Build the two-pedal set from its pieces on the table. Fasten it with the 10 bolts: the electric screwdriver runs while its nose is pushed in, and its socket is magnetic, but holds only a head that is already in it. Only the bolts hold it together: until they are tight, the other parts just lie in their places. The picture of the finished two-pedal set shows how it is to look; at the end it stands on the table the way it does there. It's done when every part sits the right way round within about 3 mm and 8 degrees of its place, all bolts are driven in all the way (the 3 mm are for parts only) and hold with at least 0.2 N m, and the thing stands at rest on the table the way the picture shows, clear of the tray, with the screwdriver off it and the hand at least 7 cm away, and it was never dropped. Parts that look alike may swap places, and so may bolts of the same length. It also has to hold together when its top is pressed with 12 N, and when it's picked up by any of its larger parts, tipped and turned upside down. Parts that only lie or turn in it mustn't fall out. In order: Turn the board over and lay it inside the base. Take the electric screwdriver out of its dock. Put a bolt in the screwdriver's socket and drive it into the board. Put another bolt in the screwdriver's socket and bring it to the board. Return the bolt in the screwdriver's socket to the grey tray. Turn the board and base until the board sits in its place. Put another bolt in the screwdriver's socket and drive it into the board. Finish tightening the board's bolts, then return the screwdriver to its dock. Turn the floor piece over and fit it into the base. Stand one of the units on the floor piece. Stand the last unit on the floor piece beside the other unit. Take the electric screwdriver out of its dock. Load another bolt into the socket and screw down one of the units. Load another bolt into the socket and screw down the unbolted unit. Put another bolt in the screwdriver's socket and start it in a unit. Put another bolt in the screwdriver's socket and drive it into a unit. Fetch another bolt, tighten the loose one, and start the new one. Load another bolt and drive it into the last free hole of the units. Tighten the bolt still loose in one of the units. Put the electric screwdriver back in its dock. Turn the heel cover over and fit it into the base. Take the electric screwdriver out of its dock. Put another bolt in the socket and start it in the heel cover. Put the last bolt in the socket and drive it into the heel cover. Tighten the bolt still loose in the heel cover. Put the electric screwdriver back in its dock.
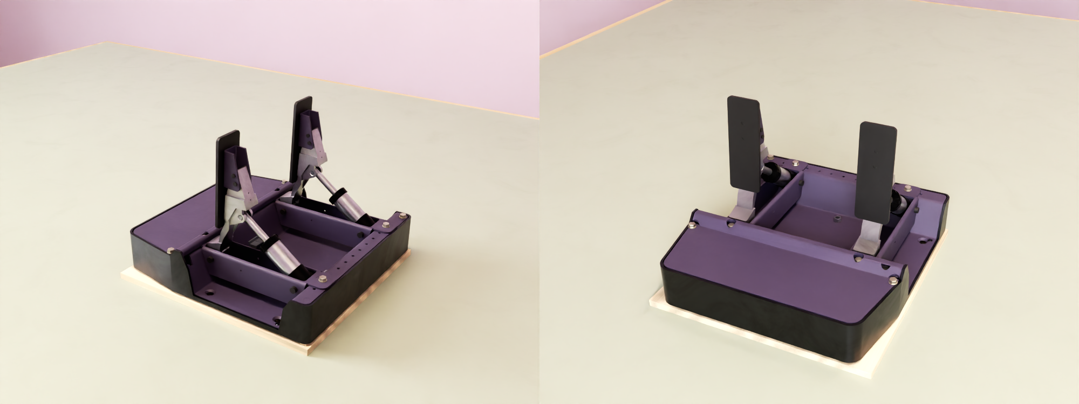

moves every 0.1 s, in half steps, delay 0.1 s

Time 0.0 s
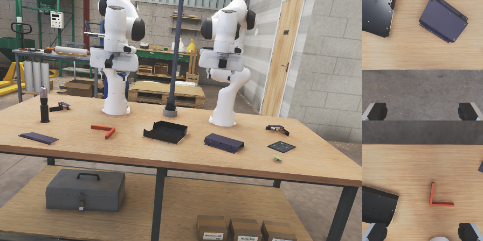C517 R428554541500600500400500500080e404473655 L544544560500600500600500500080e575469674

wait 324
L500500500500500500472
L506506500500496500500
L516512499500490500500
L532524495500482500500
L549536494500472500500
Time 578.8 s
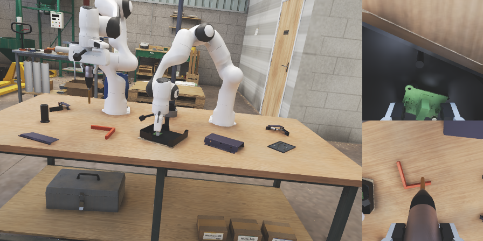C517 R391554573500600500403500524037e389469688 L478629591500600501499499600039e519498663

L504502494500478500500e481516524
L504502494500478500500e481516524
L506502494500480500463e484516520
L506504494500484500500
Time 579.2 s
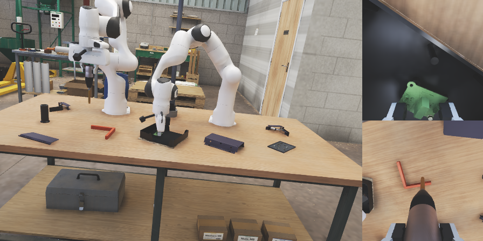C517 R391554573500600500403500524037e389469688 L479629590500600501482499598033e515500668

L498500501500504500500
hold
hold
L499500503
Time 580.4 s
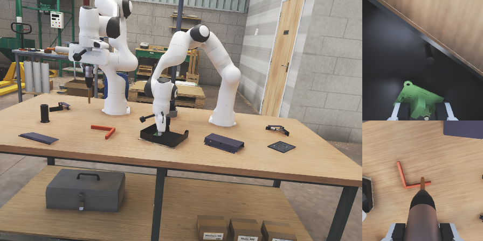C517 R391554573500600500403500524037e389469688 L479629590500600500480500598027e514501669

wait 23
L499500503500498500514
L499500503500498500509
L499498503
hold
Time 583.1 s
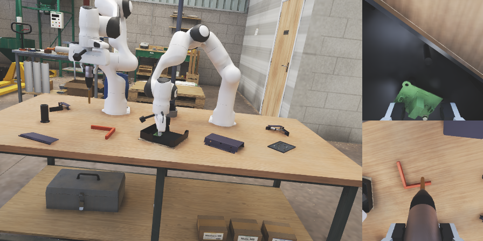C517 R391554573500600500403500524037e389469688 L479629590500600500480500598036e514501669

hold
hold
L500496500
L500492500e498500507
L499490498
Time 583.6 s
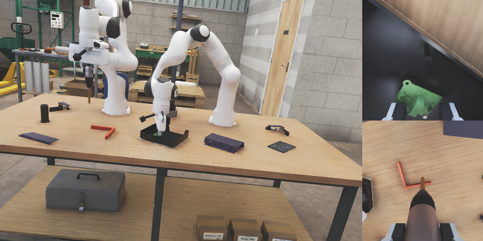C517 R391554573500600500403500524037e389469688 L479629590500600500480500598036e515501669

L500486500e500498511
L500480500500500500524
L498472501
L500466500e510486516
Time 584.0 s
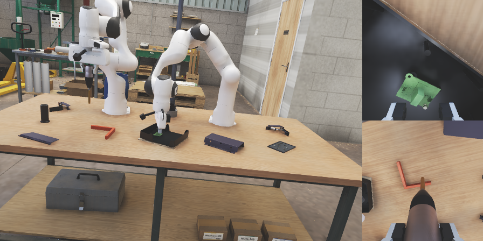C517 R391554573500600500403500524037e389469688 L479625590500600500480500598036e515500672

L498462501e507490525
L498464501
L500472500
L502480499
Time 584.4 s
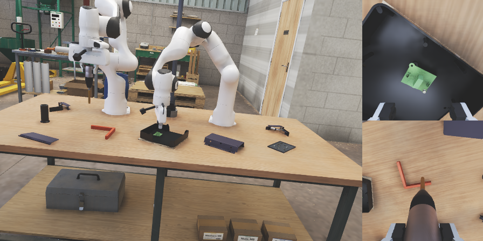C517 R391554573500600500403500524037e389469688 L479617590500600500480500598060e517497676

L501490502
hold
L500500500
hold
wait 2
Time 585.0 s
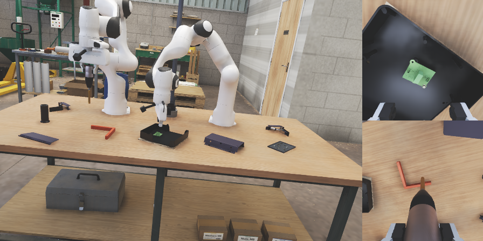C517 R391554573500600500403500524037e389469688 L479615590500600500480500598060e519495676

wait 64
L500498500500502500500
L500496500500506500500
L500494500500514500500
L500492500500526500500
L499492498500542500500e507494495
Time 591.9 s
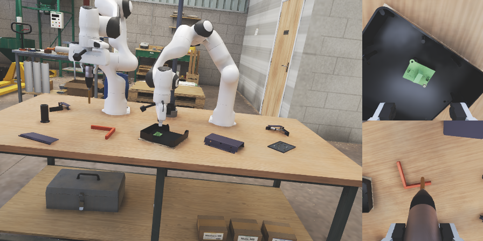C517 R391554573500600500403500524037e389469688 L479615590500600500485500599060e519494676

L499494498500554500500
L500498500500560500500
L500496500500562500500
L499496498500562500500
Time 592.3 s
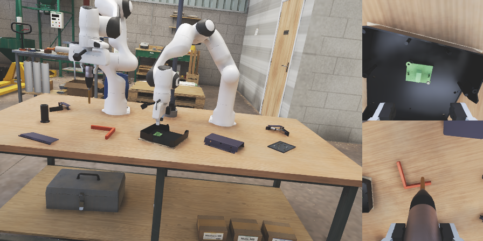C517 R391554573500600500403500524037e389469688 L479613590500600500523500597060e521492674

L499498498500562500500
L500498500500562500500
L498498501500562500500
L499498498500562500500e507496489
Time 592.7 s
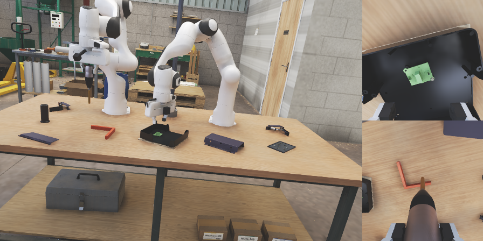C517 R391554573500600500403500524037e389469688 L478613590500600500565500576060e524490670

L501498496500562500500
L499500498500562500500
L499502498500562500500
L500502500500562500500
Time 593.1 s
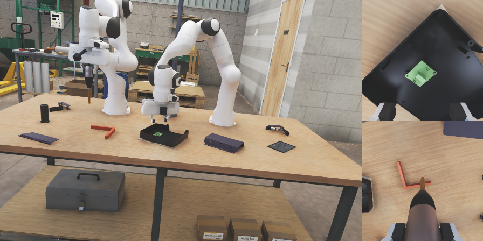C517 R391554573500600500403500524037e389469688 L478612589500600500593500538060e526489668

L499500498500562500500
L499502498500562500500
L499502498500562500500e505498490
L499502498500562500500
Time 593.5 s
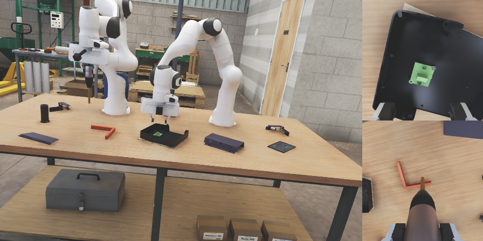C517 R391554573500600500403500524037e389469688 L478613589500600500600500490060e529488664

L497502499500564500500
L499504498500564500500
L500504500500562500500
L502504499500562500500
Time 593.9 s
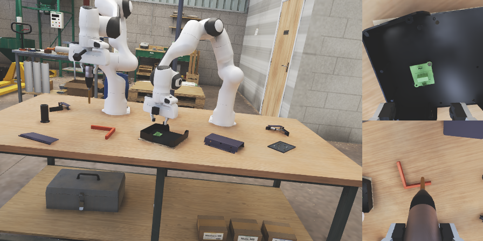C517 R391554573500600500403500524037e389469688 L478614589500600500583499445060e530488661

L502502499501562502500
L501502497501562502500e505498490
L499502498500562500500
L500504500500562500500
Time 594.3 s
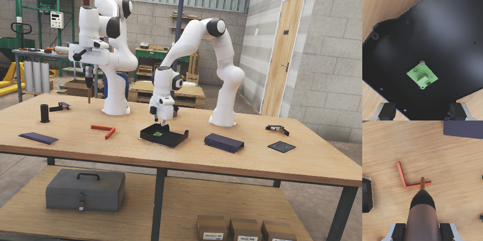C517 R391554573500600500403500524037e389469688 L478614589500600500549500413060e532487658

L500504500500562500500
L500504500500562500500
L498504501500560500500
L500506500500550500500
